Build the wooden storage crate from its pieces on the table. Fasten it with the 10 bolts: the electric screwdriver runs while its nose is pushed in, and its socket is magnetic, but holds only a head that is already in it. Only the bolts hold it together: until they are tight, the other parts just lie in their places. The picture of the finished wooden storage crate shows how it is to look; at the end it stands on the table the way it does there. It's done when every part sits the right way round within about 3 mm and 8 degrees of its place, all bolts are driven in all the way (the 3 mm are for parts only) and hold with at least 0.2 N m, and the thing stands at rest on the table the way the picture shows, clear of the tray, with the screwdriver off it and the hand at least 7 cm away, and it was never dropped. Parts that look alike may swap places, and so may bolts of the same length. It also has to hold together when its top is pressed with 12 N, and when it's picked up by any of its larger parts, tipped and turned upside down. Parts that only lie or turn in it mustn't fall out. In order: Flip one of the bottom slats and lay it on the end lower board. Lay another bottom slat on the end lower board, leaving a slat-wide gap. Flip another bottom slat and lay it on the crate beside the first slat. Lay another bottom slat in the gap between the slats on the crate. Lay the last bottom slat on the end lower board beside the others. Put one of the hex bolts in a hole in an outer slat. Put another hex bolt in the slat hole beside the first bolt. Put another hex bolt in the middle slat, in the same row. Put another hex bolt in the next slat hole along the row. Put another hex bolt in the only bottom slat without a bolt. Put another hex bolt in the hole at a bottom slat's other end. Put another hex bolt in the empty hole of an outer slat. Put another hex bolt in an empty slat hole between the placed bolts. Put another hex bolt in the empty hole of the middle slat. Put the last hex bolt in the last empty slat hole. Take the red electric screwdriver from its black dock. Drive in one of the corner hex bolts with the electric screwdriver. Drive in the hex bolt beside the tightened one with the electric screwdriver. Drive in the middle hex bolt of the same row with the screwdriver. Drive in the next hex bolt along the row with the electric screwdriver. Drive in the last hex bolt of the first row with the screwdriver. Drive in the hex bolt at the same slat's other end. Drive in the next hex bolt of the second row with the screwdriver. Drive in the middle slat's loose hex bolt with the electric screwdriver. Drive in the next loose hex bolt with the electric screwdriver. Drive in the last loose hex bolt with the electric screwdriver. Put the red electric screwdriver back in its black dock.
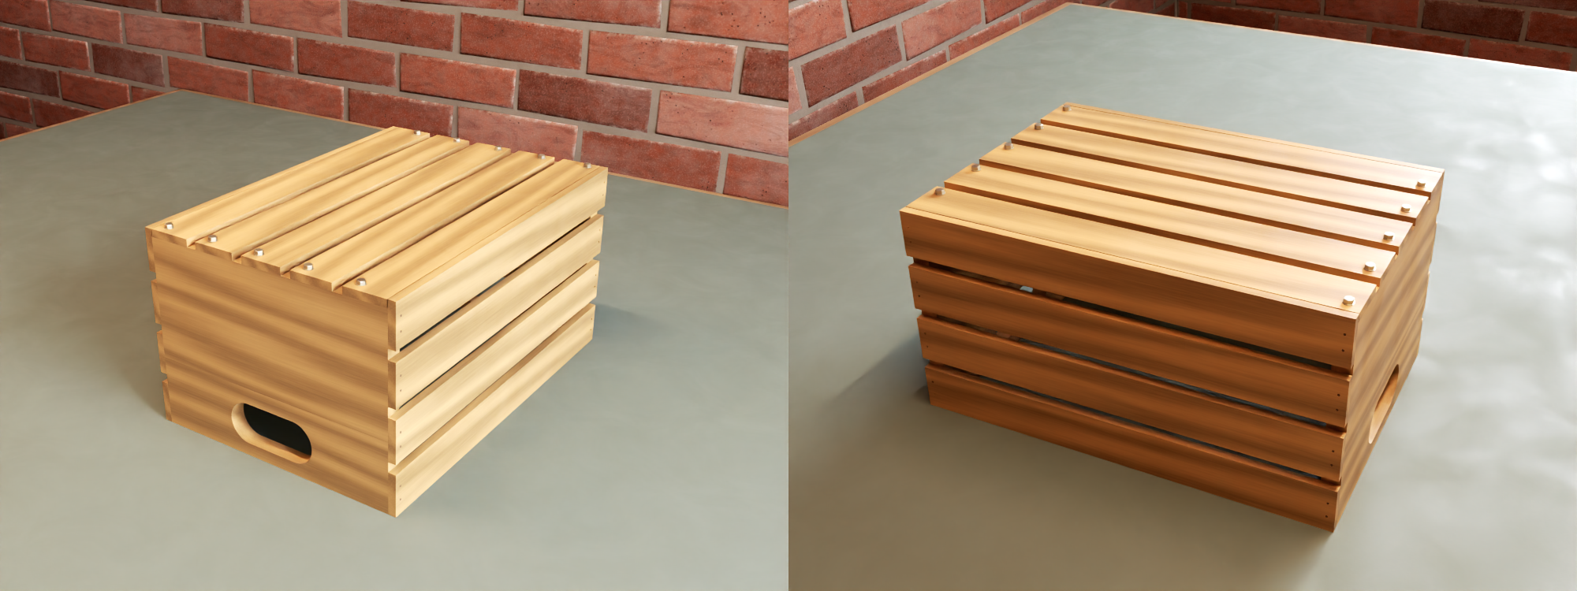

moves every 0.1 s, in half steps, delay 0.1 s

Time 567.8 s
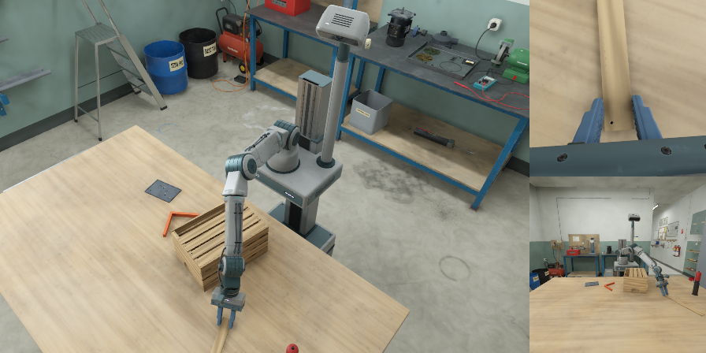C544 R468841413488587452403500525032e481745517

R524500533500510500500
R538500550500518500500
R546500562500522500500
R550500572500526500500
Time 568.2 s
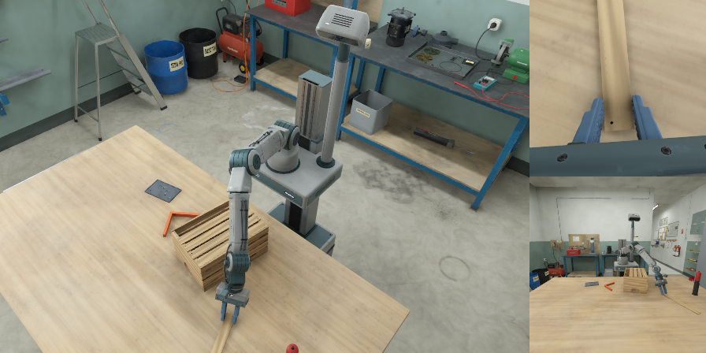C544 R475841422483587453406500535032e490733517

R552500576500526500500
R551500575500526500500
R549500573503526500500
R549498573503526500500
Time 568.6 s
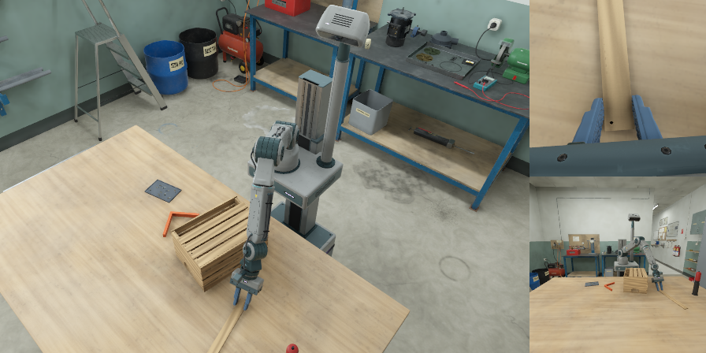C544 R485841437475587457414501551032e514722516

R551498575500526500500
R552498573500526500500
R549500568500524500500
R537500554501518501500
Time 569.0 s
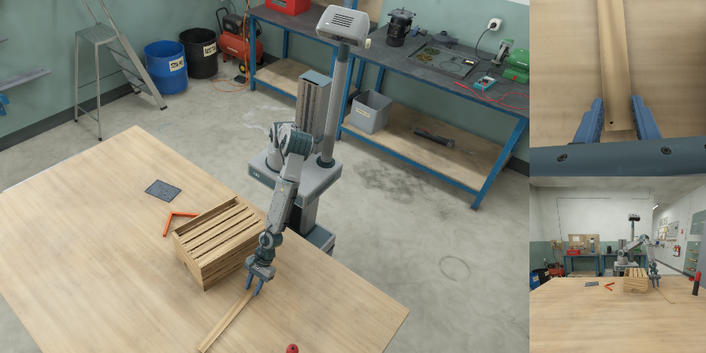C544 R493841450469587462423501564032e537718519

R524500536500512503500
R512500517
R503500506500502500500
hold
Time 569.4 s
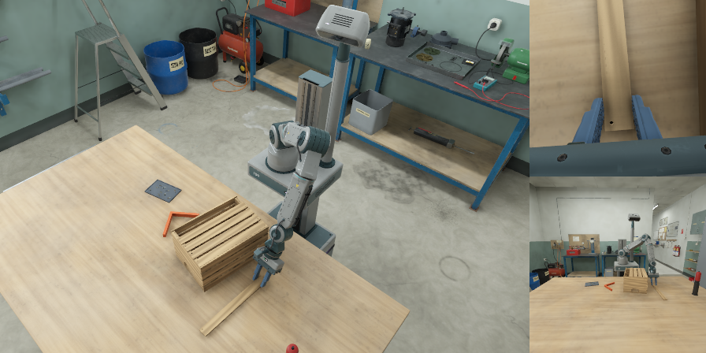C544 R498841457465587464428500570032e545718521

R500500500
hold
hold
hold
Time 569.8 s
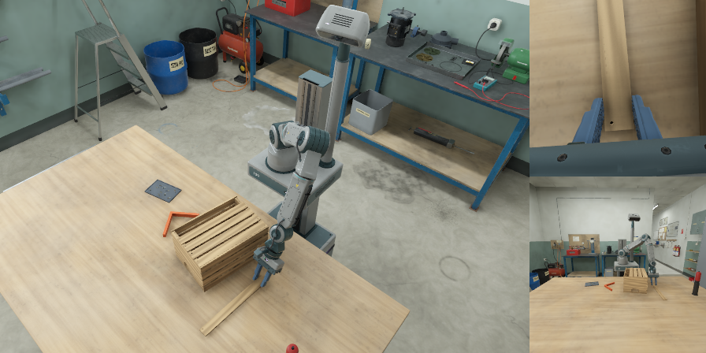C544 R498841457466587464428500570032e544717521

hold
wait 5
R500500500500500500515
hold
hold
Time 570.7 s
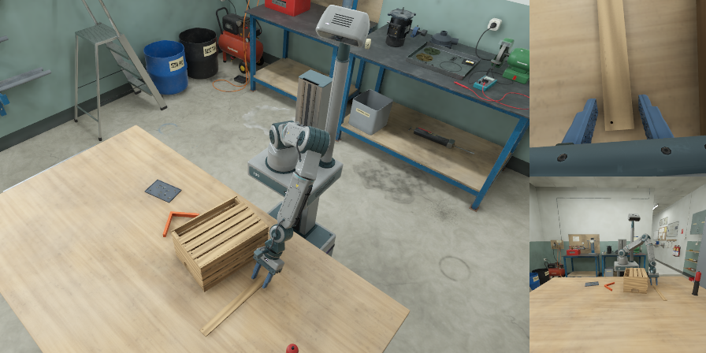C544 R498841457466587464428500570047e544717521

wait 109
R500498500
R500486500
R497470500
R488462492505500494500e433462514
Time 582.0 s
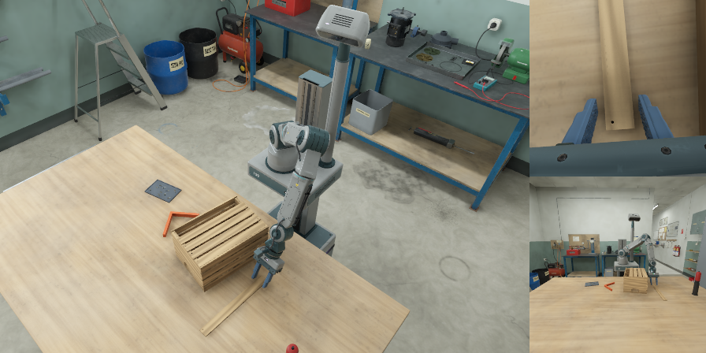C544 R498838457466587464428500569047e543715522

R477464478512500490500
R462474462518502484500
R453484453522500479500
R446490447525500474503
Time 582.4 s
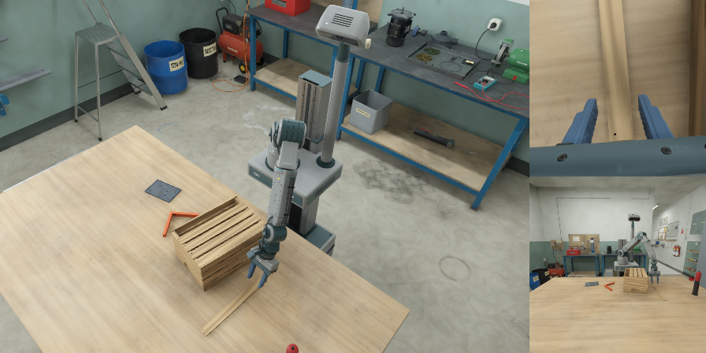C544 R492833450474593474429499570047e516712523

R441494440527500471500
R440496438529500469496
R446498441527500471500
R455506455522500477500
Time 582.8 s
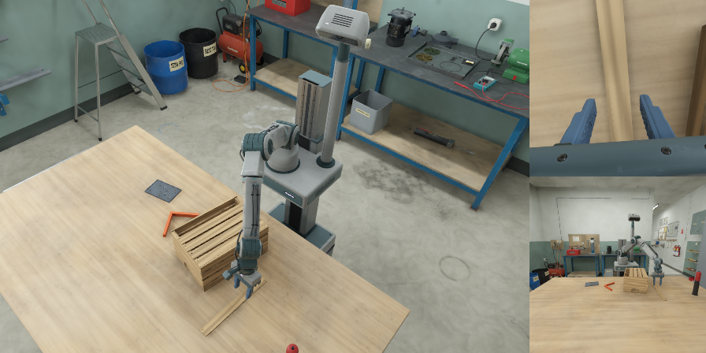C544 R479832437495600496428500570050e491729518

R471522473514500485505
R484536488507498493500
R491544495501500499514
R496538499500500500500
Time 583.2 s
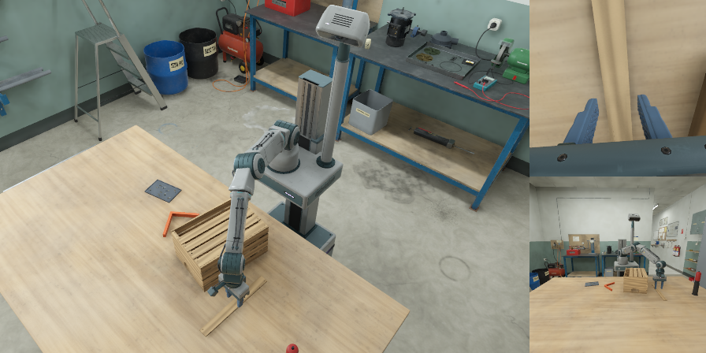C544 R476838435500600500428500570054e488744514

R500526500500500500492
R503514500
hold
R501504501
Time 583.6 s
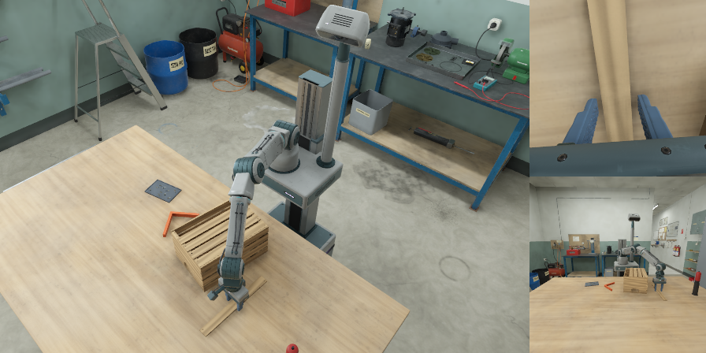C544 R476842435501600501428500570046e488746514

R500502500
hold
hold
hold
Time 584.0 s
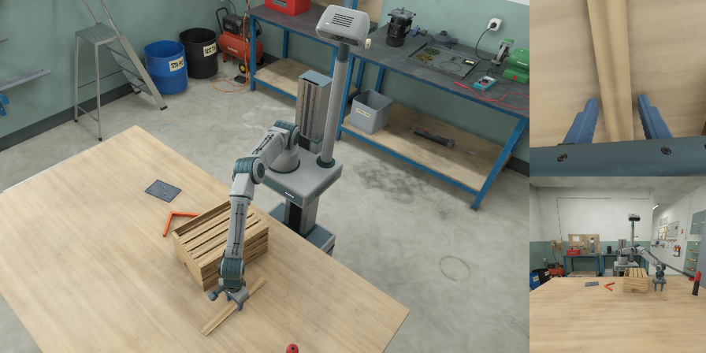C544 R476842435500600501428500570046e488746514

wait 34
R500500500500500500460
R500500500500500500460
R500500500500500500460
hold
hold
hold
hold
hold
hold
hold
hold
hold
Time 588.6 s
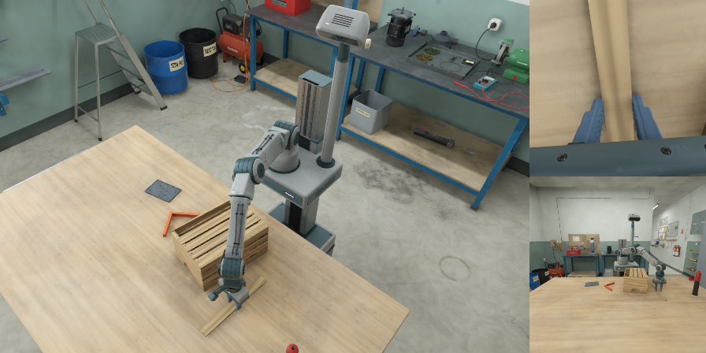C544 R476842434500600500428500570032e488746514

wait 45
R499492501
R499474501
R500454500
R501440501
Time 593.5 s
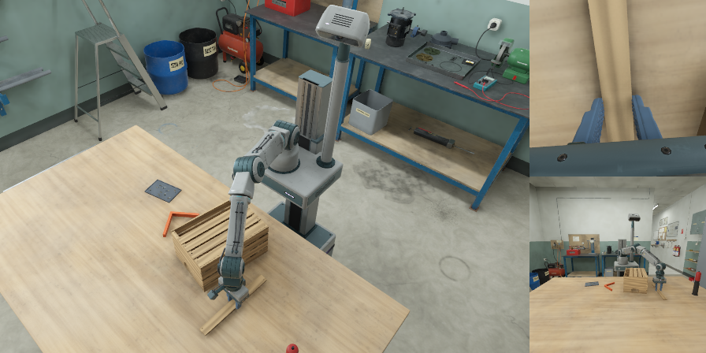C544 R476838435500600500428500570032e488743514

R499428507
R495414514
R491400524500502500500e502424530
R485392530
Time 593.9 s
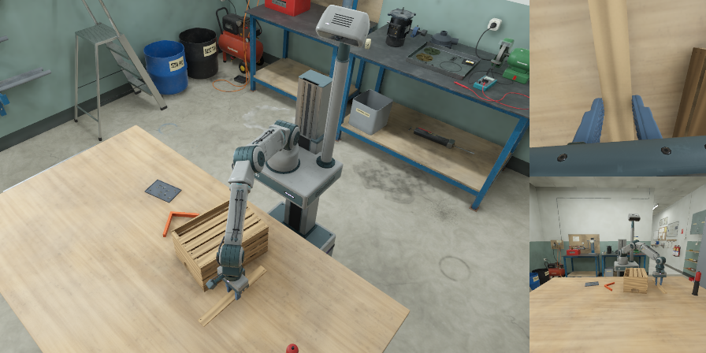C544 R475818438500600500429500570032e488731519

R483394539500502500500
R478404553
R475418567500504500500
R471434580501504499500
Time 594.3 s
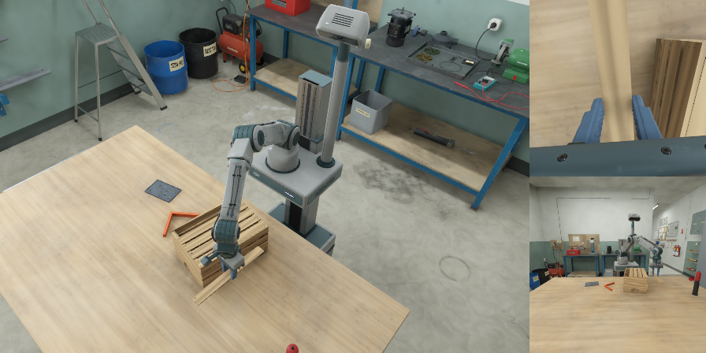C544 R471802447500600500430500571032e487715530

R468452590501506499500
R462468599
R460478605500506500500
R458488606
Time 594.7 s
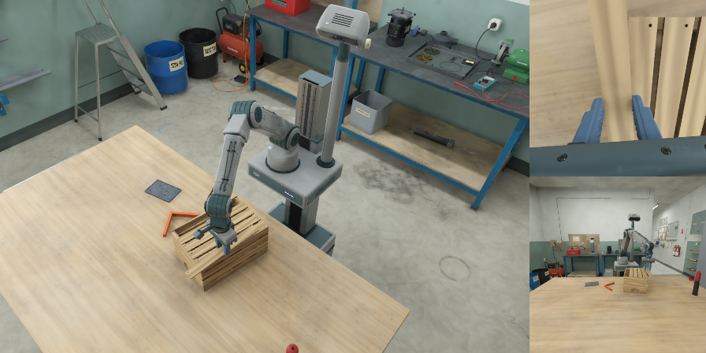C544 R462794469500600500433500574032e484700545

R458494606503506500500
R457498605503506500500
R457500605500506500500
R457502608500504500500
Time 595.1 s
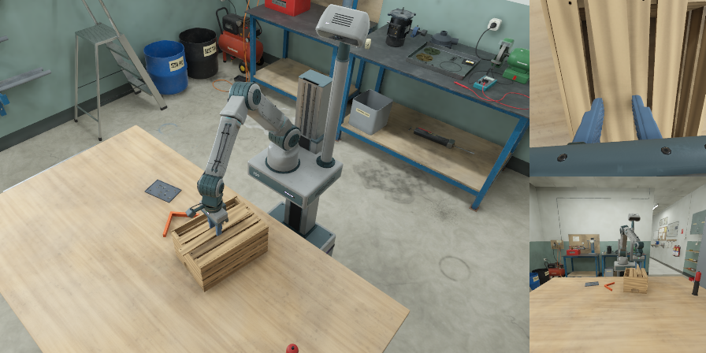C544 R455793487500600500435500576032e484692559

R461504603500504500500
R463506592501504499500
R470512570501504499500
R480524545
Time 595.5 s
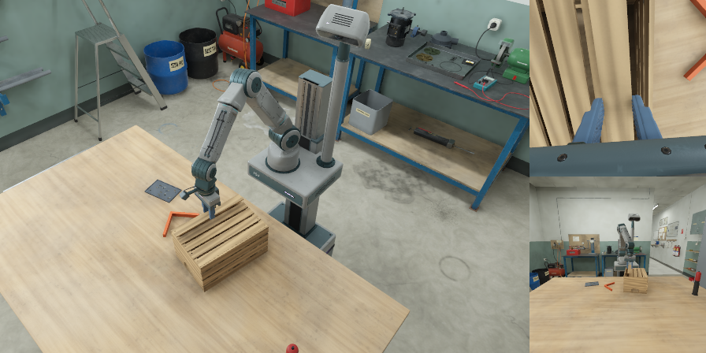C544 R447795506501600500437501578032e484687569

R492532520501502501500
R499534507
R500524503
hold
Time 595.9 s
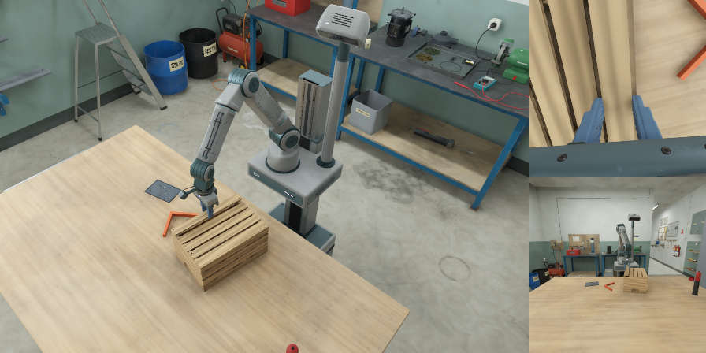C544 R446801509500600501438500578032e482688569

R500504500
hold
R500500500
hold
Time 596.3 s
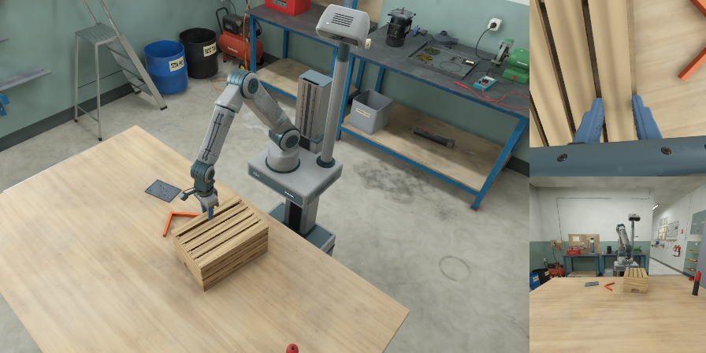C544 R446802509500600501438500578032e481689569

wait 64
R500500500
R500502500499500499500
R501504499
R501506499499500499500
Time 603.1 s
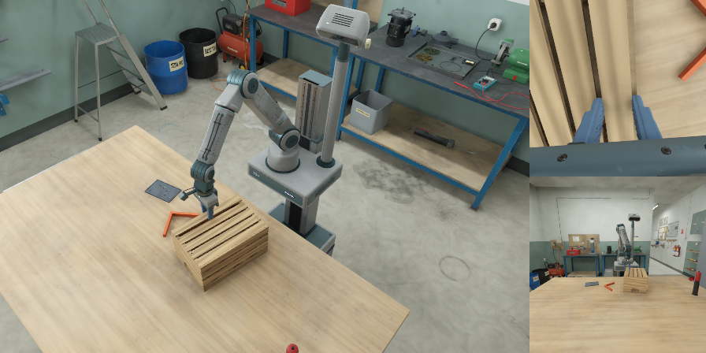C544 R446802509501600500438501578032e481689569

R501506499
R500504500
hold
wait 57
R500500500500500500515
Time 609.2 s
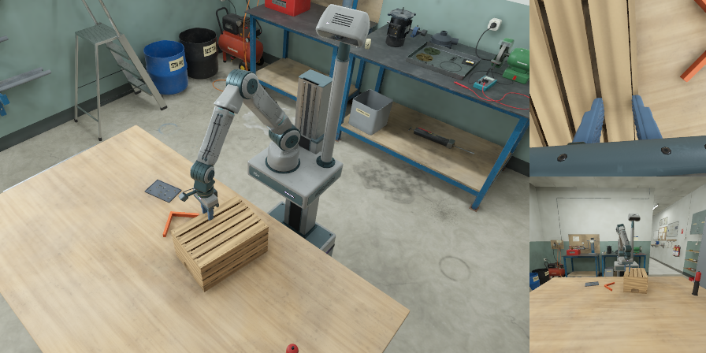C544 R447803508501600500438501578032e481689569

R500500500500500500510
hold
hold
hold
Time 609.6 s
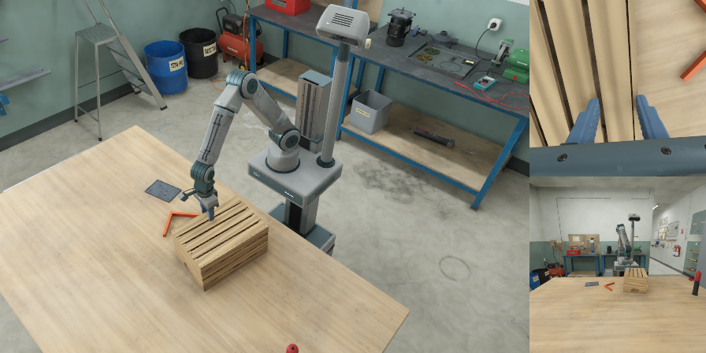C544 R447803508501600500438501578042e481689569

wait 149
R500492503
R500476503
R490464493500500500492
R472464477e501504493
